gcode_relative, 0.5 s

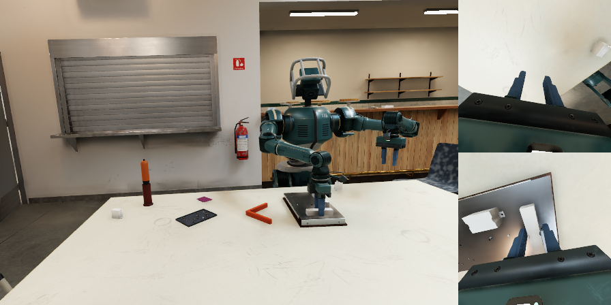R 609 -163 43, 0 0 -100, 100 -7 0, 33. L 398 261 170, 0 0 -100, -87 -50 0, 37. Base. Camera 1568 -572 467, -98 6 -18, 7 100 -4

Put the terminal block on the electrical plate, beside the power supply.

T1 G91 G1 X-0.7 Y-0.9 Z37.5 A0.0 B-0.2 C0.2 S32.8
